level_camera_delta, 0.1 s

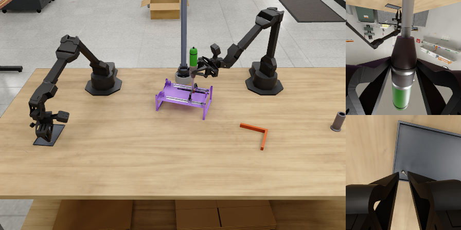R -573 929 984, 0 100 0, -13 0 99, 15. L 85 722 1240, -89 -8 -44, 44 1 -90, 36. Camera 956, -1 63 78, 100 1 0

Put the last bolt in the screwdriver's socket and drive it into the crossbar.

R500500500 L500500500500500500490
